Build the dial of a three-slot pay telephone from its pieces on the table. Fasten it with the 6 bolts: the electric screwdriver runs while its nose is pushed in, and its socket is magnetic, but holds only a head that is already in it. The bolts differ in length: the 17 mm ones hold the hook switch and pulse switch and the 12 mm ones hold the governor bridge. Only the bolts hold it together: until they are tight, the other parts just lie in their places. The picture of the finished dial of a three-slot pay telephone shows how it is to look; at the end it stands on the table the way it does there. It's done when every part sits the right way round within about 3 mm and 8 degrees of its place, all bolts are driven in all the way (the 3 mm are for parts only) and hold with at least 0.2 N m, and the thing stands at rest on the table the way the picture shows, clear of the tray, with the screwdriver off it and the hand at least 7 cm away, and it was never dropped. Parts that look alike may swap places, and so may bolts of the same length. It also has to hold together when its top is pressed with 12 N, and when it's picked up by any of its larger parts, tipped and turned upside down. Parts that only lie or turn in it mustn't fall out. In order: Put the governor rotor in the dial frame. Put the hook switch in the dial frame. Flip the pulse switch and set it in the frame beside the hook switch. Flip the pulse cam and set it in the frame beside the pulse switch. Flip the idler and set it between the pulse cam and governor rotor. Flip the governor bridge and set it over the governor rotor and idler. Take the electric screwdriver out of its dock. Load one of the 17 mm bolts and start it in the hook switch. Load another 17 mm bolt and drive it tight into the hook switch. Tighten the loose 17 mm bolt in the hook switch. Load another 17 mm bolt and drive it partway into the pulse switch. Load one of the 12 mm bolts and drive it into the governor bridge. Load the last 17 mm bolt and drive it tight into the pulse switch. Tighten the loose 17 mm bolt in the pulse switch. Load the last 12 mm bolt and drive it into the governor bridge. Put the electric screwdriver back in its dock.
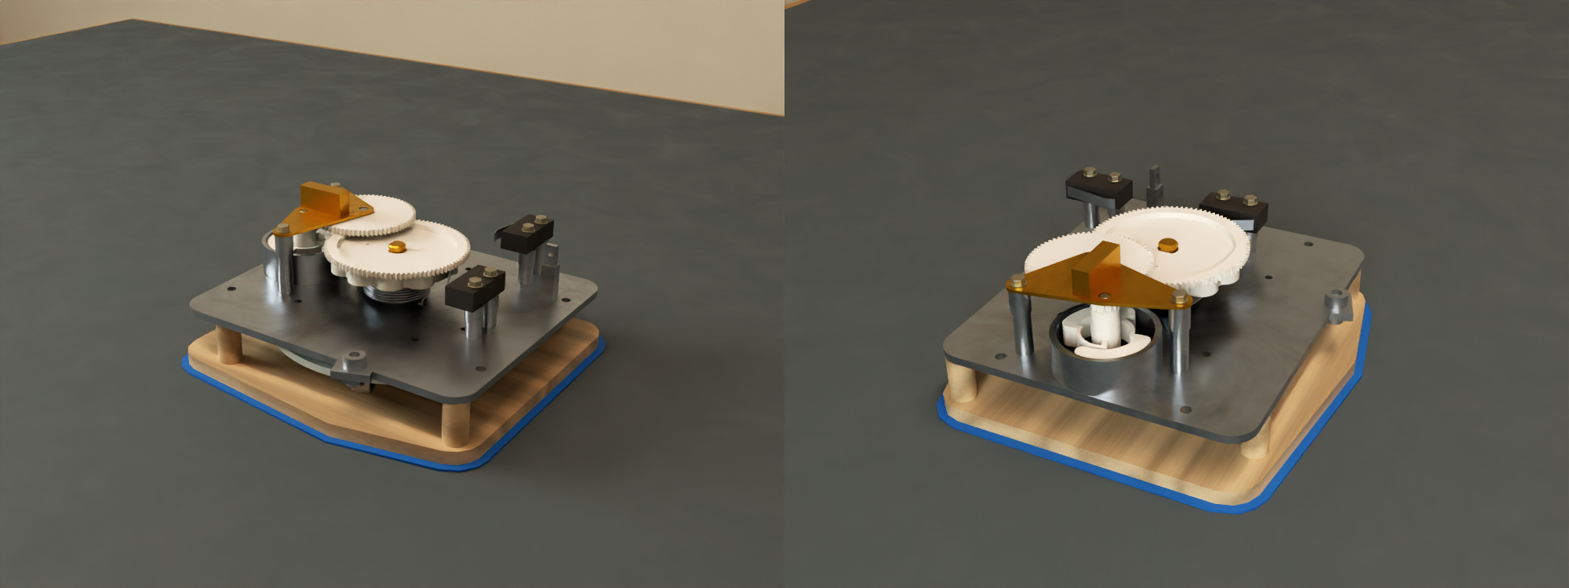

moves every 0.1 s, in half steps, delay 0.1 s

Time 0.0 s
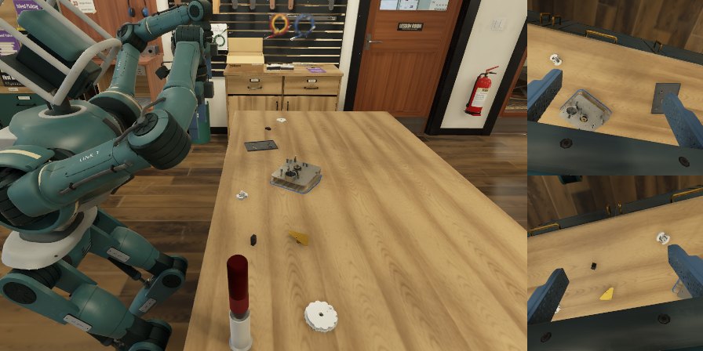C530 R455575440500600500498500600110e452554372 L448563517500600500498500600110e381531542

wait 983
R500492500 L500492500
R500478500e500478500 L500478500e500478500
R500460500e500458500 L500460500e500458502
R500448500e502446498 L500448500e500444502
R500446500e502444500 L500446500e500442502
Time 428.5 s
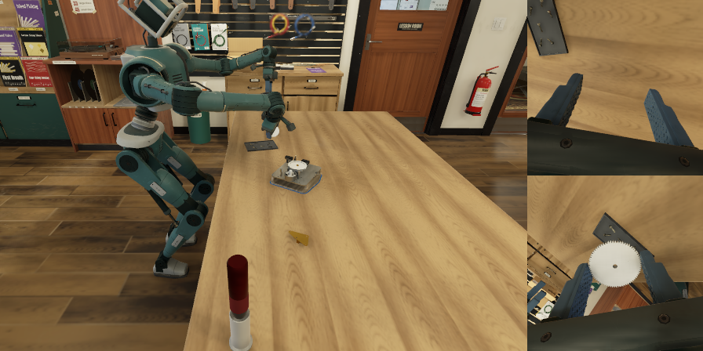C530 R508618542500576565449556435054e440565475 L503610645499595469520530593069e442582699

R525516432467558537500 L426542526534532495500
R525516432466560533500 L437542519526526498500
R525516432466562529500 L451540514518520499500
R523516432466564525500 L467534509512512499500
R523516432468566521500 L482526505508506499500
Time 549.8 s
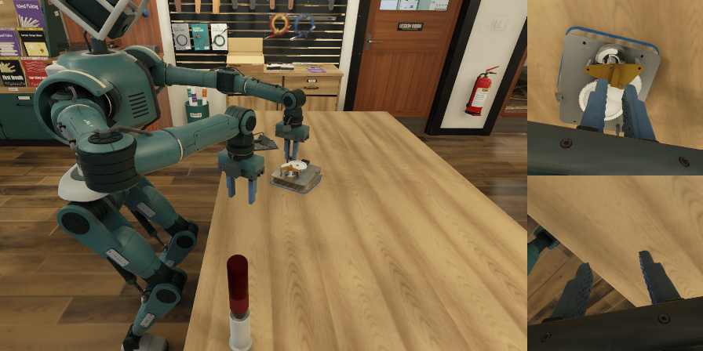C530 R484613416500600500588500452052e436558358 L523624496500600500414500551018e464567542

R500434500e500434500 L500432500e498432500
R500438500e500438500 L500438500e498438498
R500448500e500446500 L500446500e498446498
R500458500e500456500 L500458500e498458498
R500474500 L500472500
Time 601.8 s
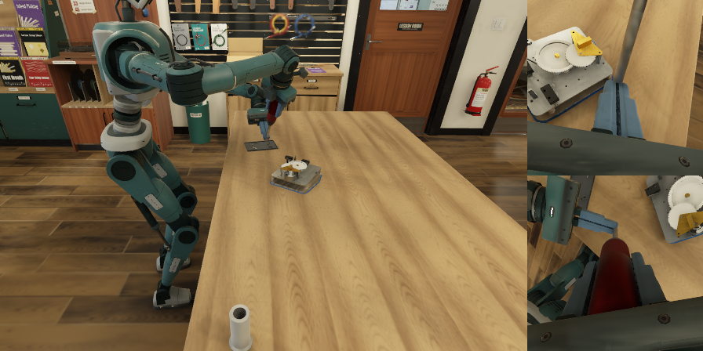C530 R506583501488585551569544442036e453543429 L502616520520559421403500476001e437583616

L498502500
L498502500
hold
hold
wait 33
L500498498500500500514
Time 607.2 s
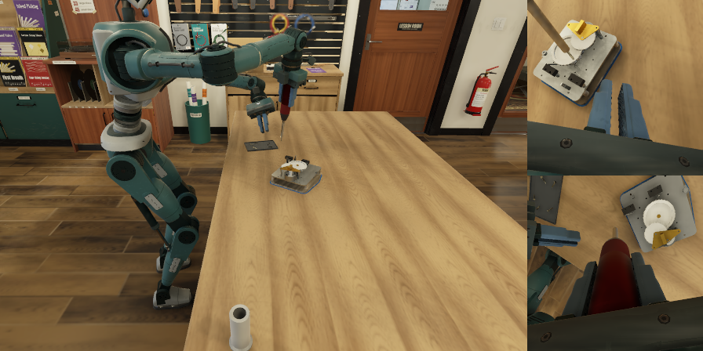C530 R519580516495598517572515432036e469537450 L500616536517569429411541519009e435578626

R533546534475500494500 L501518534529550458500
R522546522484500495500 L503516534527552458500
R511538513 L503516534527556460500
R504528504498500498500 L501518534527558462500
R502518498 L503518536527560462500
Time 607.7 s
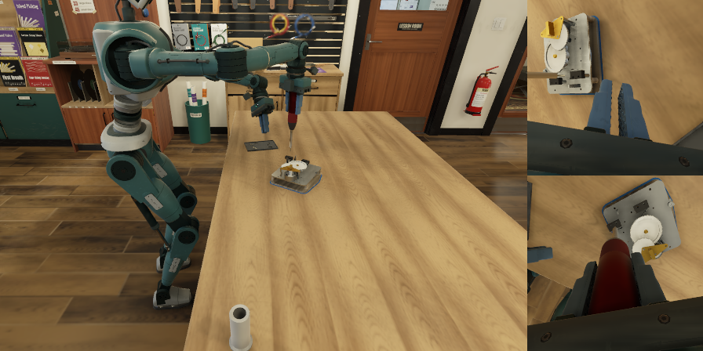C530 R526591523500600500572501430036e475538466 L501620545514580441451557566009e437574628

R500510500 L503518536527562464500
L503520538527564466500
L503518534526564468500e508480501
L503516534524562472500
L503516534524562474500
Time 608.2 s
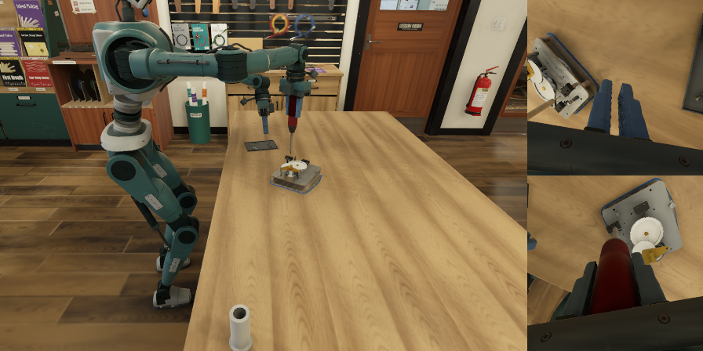C530 R526593523500600500572500430036e475539467 L501625555510588454513544589009e438570629

L503518534524564474500
L503516534524568476500
L501518536524570478500
L503516538523570480500
L503516538523572484500e508484495
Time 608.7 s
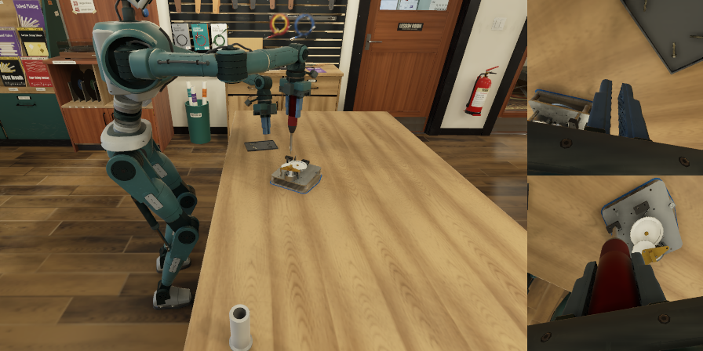C530 R526593523500600500572500430036e475539467 L502630564507595469569518570009e440567628

L503516536521570486500
L501516534519568488500
L501516536519568490500
L501516536519570492500
L503516536519572492500
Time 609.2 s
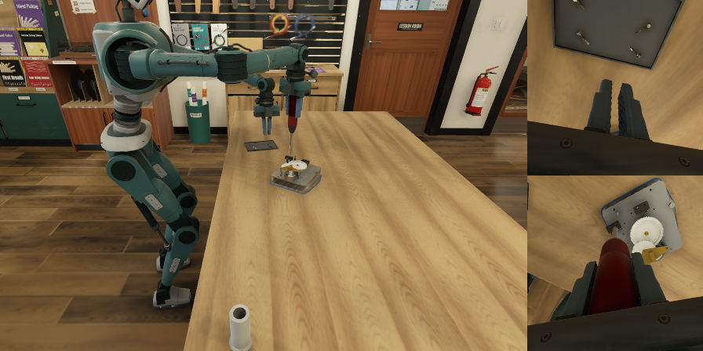C530 R526593523500600500572500430036e475539467 L502634573502599484599500517009e441565627

L503516534520572494500e507488489
L503518532516564497500
L502522526514554499500
L500526520510540501500
L499522510506526502500
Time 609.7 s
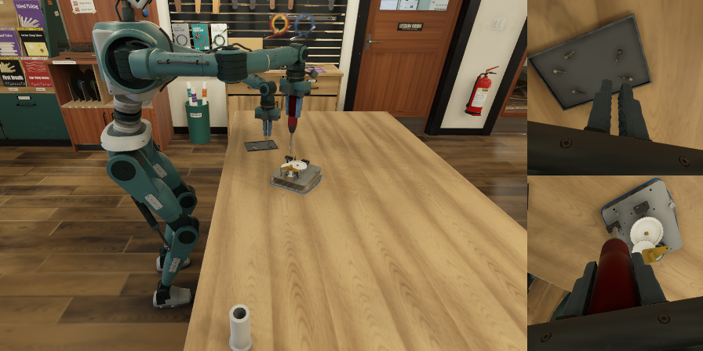C530 R526593523500600500572500430036e475539467 L503639582500600498592499462009e443563624

L500518506504514500500
L500514504
L500510502
hold
hold
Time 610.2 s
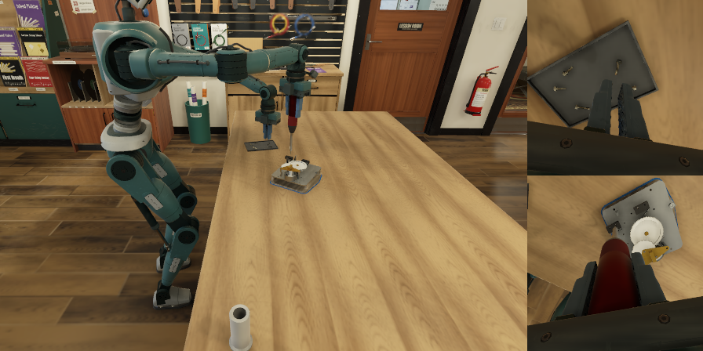C530 R526593523500600500572500430036e475539467 L503643583500600500588500453009e443565622

hold
hold
hold
hold
hold
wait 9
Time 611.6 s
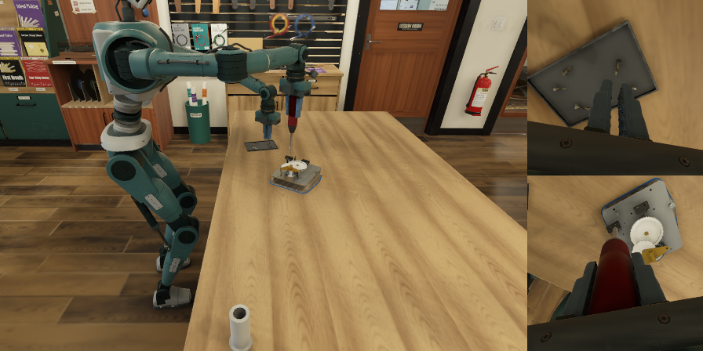C530 R526593523500600500572500430036e475539467 L503643583500600500589500454009e443565622

hold
hold
hold
hold
hold
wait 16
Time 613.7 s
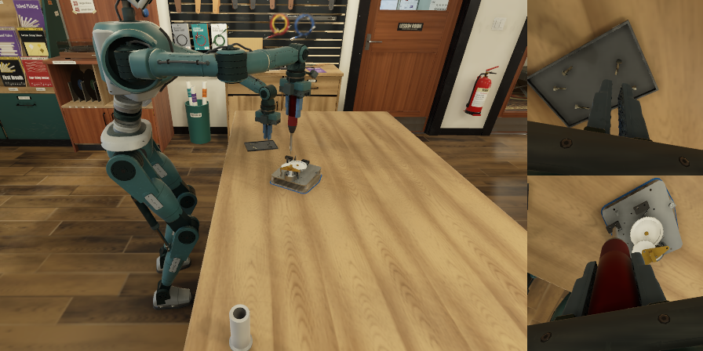C530 R526593523500600500572500430036e475539467 L503643583500600500589500454009e443565622

hold
hold
hold
hold
hold
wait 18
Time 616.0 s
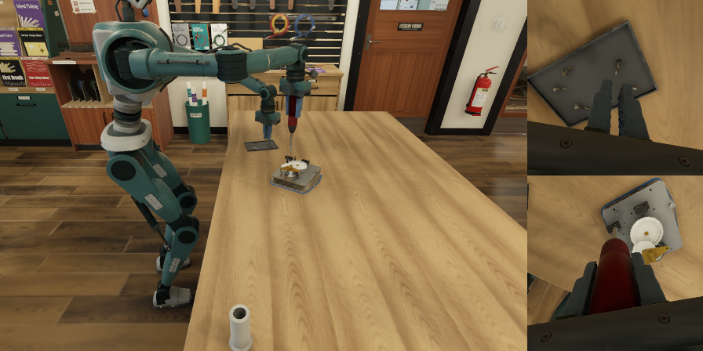C530 R526593523500600500572500430036e475539467 L503643583500600500589500454009e443565622

hold
hold
hold
hold
hold
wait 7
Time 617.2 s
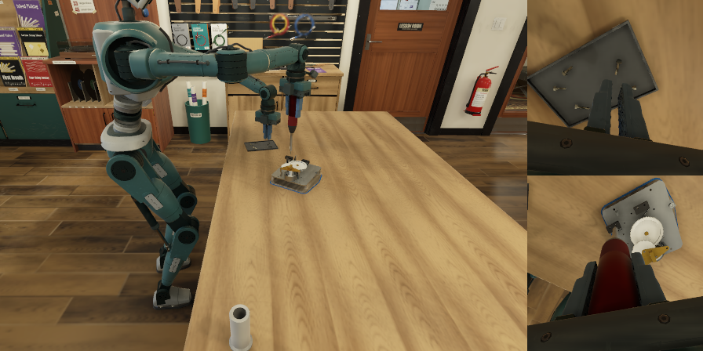C530 R526593523500600500572500430036e475539467 L503643583500600500589500454009e443565622

hold
hold
hold
hold
hold
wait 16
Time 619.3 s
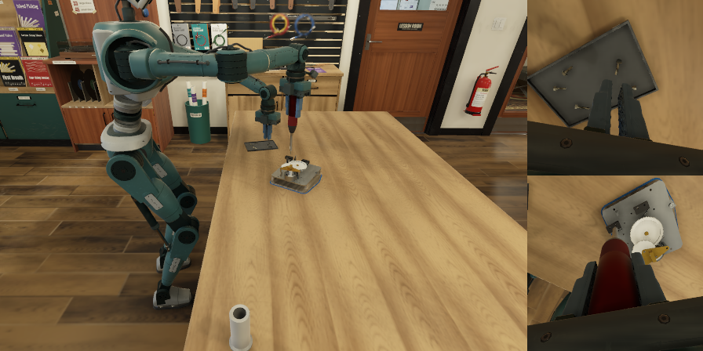C530 R526593523500600500572500430036e475539467 L503643583500600500589500454009e443565622

hold
hold
hold
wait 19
R500498500
R502502500
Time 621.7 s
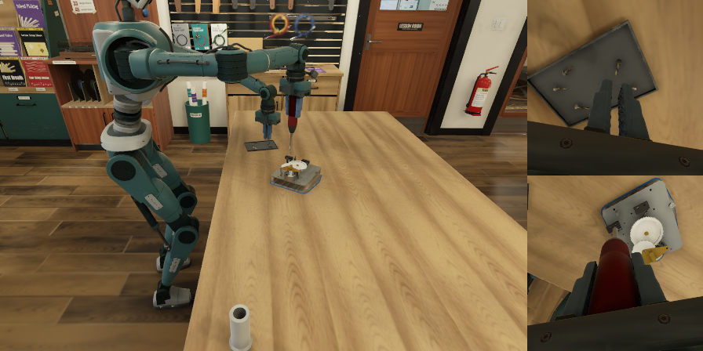C530 R526593523500600500572500430036e475539467 L503643583500600500589500454009e443565622

R502506502
R502506502
R502506502
R502504500
R500504500
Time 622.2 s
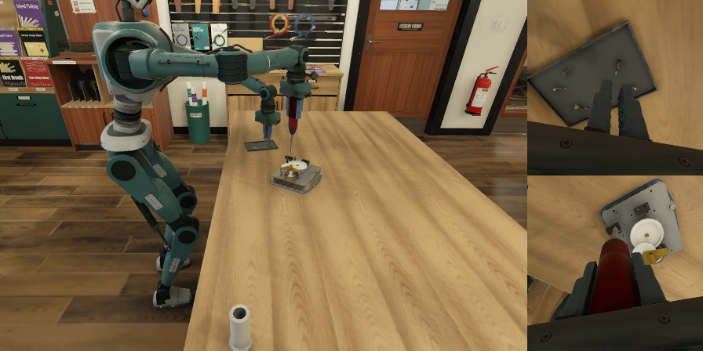C530 R527595523500600500572500430036e476540467 L503643583500600500589500454009e443565622

R500502500
R500502500
R500500500
R500502500
hold
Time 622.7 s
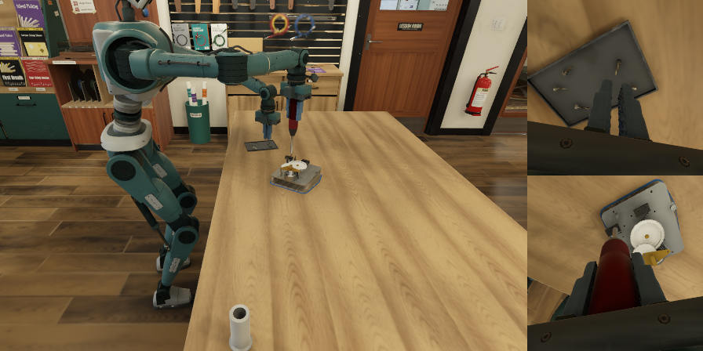C530 R527597523500600500572500430036e476540467 L503643583500600500589500454009e443565622

R500500500
hold
R498498500
hold
hold
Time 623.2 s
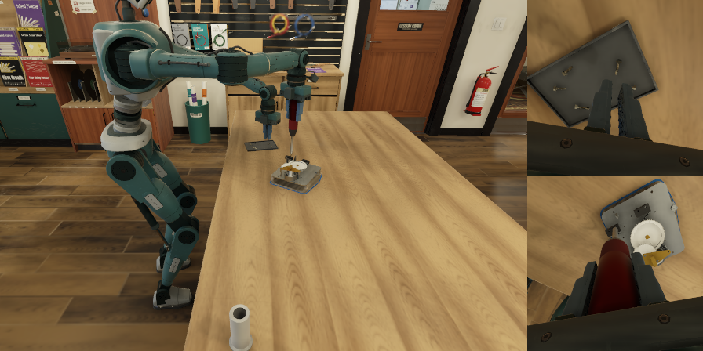C530 R527597523500600500572500430036e476541467 L503643583500600500589500454009e443565622

hold
hold
hold
hold
hold
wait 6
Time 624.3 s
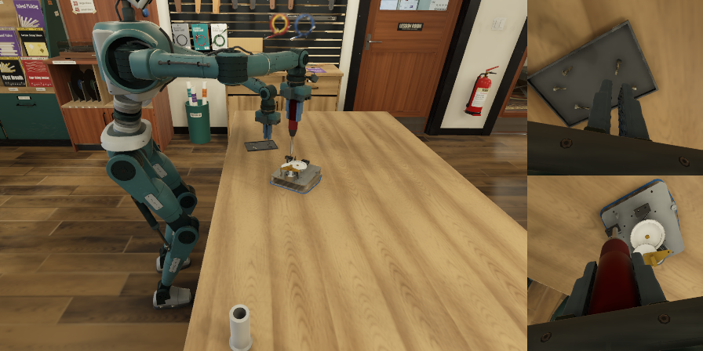C530 R527597523500600500572500430036e476541467 L503643583500600500589500454009e443565622

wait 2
R500498500
R498500500
R498500498
R498500496
R500500496
R500502498
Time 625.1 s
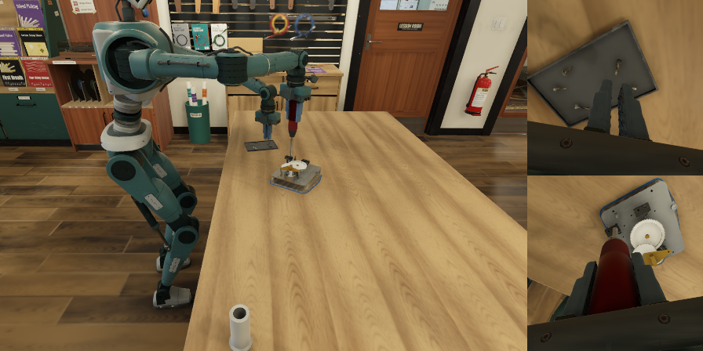C530 R526598522500600500572500430036e476541467 L503643583500600500589500454009e443565622

R500502500
R498502500
hold
R500500500
R500502500
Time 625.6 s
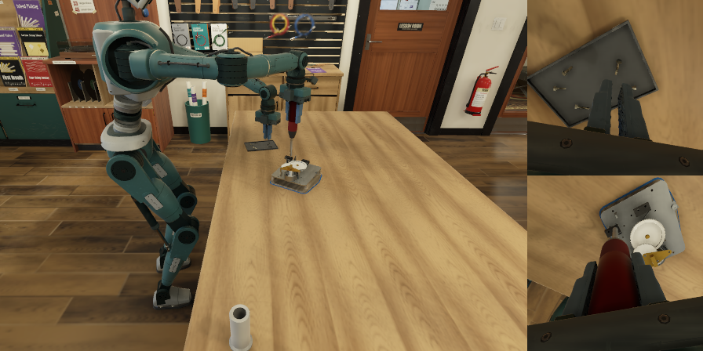C530 R526599522500600500572500430036e476541467 L503643583500600500589500454009e443565622

hold
R500498500
hold
hold
hold
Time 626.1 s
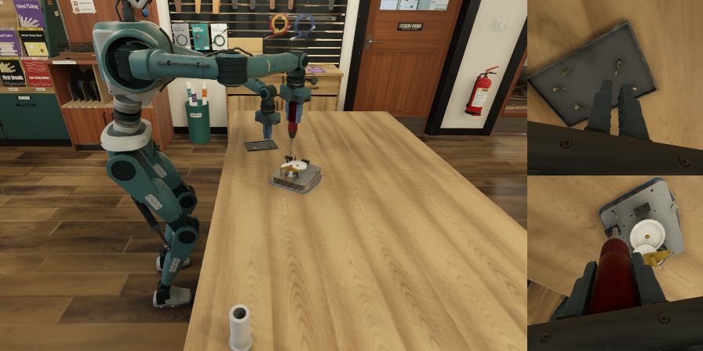C530 R526599522500600500572500430036e476542467 L503643583500600500589500454009e443565622

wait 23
R498500500
R500504500
R500508500
R500512500
R500512500
R500510500
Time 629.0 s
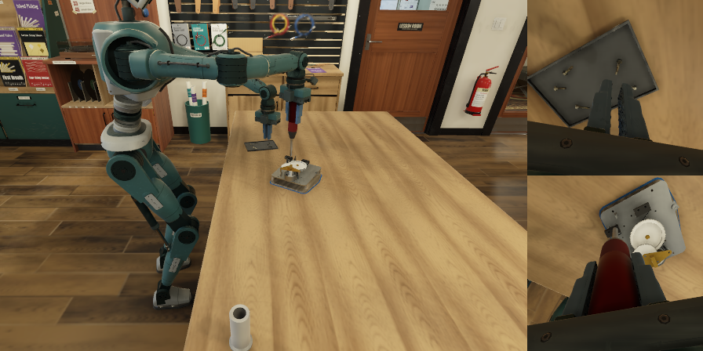C530 R526599522500600500572500430036e476542467 L503643583500600500589500454009e443565622

hold
hold
hold
hold
hold
